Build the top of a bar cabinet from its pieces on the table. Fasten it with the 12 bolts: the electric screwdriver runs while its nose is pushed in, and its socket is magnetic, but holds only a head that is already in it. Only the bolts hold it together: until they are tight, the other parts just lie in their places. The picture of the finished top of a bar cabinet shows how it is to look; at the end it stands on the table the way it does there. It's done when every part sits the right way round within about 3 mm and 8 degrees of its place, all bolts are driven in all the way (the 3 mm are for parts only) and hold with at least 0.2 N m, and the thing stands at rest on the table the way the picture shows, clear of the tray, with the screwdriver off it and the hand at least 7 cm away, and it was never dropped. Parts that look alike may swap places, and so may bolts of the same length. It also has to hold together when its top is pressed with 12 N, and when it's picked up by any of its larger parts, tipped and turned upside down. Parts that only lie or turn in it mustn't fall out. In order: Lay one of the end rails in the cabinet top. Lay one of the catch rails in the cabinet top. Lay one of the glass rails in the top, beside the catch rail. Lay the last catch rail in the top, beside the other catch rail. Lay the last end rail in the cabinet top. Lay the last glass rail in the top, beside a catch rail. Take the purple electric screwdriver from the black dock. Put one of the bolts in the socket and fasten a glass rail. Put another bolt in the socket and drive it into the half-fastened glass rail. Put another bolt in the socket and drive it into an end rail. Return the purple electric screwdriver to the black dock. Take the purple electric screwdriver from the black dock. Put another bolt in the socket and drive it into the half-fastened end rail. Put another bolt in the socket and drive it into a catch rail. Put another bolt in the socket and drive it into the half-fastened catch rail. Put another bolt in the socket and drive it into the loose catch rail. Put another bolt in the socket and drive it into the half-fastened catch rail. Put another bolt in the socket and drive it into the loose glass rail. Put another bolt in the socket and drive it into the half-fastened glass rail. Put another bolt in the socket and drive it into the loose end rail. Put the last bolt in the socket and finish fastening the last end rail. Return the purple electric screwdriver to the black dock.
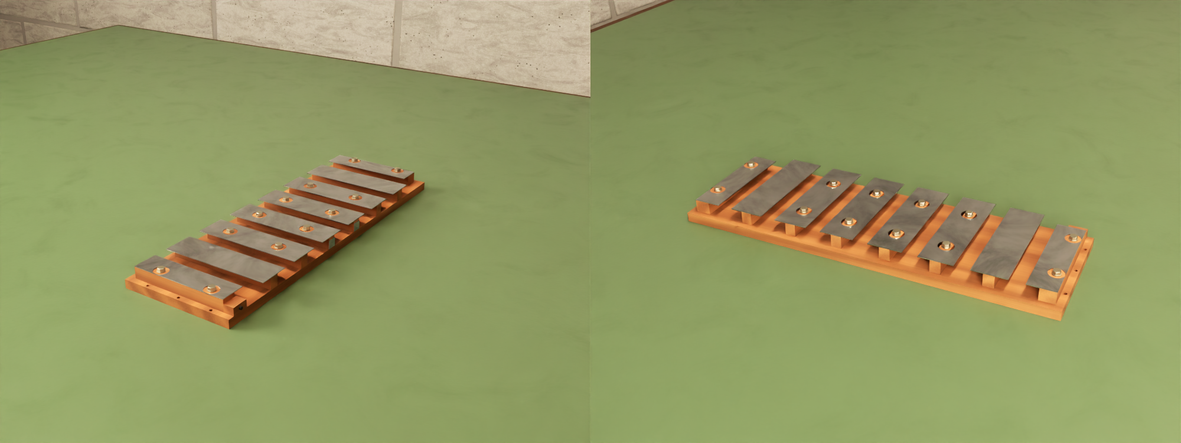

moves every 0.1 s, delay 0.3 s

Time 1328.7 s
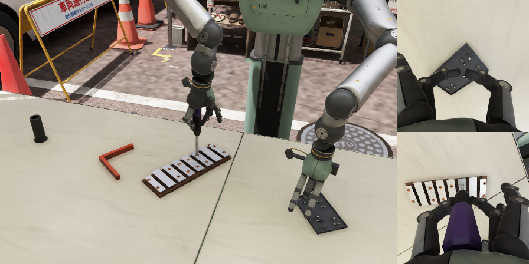C533 R499665509493599511576498565021t500479644i523577645m500518645r477578645e465552549 L582690454495600503550500587006t500512628i523397629m500489631r477399631e635594500

hold
R500504503
hold
hold
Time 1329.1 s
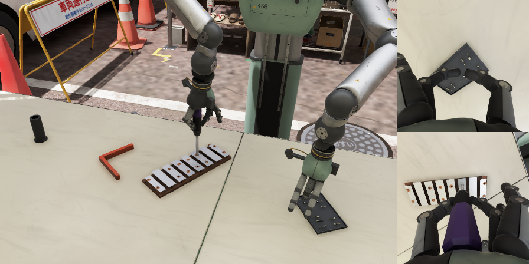C533 R499666509493599511576498565021t500479644i523577645m500518645r477578645e465552549 L582690454495600503550500586006t500512628i523397629m500489631r477399631e635594500

R500504502
hold
R499504503
R499504503
